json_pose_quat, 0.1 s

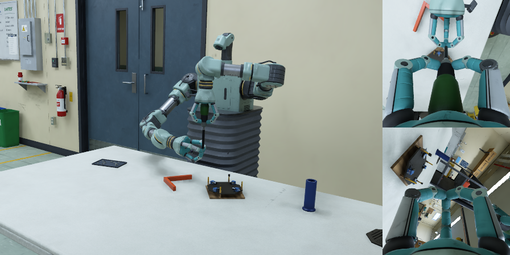R 502 183 140, -1 99 -10, 1 10 99, 0, tips 0 -8 133, 7 4 133, -7 3 133. L 501 181 268, 0 -2 -100, -84 -54 1, 24, tips 0 20 132, 17 -10 131, -17 -10 132. Base. Camera 1810 1041 538, -80 -57 -18, -58 81 3
{"right": {"position": [0.502, 0.183, 0.140], "rotation": [0.007, 0.000, -0.743, -0.669], "gripper": 0.000, "thumb": [0.000, -0.008, 0.133], "index": [0.007, 0.004, 0.133], "middle": [-0.007, 0.003, 0.133]}, "left": {"position": [0.501, 0.181, 0.268], "rotation": [0.007, 0.878, -0.479, 0.003], "gripper": 0.024, "thumb": [0.000, 0.020, 0.132], "index": [0.017, -0.010, 0.131], "middle": [-0.017, -0.010, 0.132]}, "base": [0.000, 0.000, 0.000]}

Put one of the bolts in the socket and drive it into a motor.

{"right": {"position": [0.502, 0.182, 0.139], "rotation": [0.006, 0.000, -0.743, -0.669], "thumb": [0.000, -0.004, 0.130], "index": [0.002, 0.001, 0.129], "middle": [-0.002, 0.001, 0.129]}, "left": {"position": [0.501, 0.181, 0.290], "rotation": [0.007, 0.878, -0.478, 0.003], "gripper": 0.009, "thumb": [0.000, 0.004, 0.122], "index": [-0.004, 0.002, 0.112], "middle": [0.004, 0.003, 0.115]}}
